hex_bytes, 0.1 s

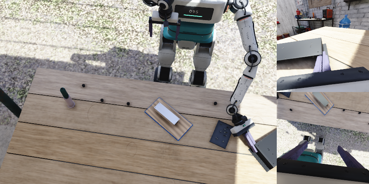R 89 1305 1009, 0 100 0, -99 0 16, 128. L 592 1641 459, 47 34 -81, -84 -9 -53, 1. Base. Camera 1661, -3 89 45, 100 4 0

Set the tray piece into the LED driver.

8008008008008008000008397FC7EF800800800FFF800800800
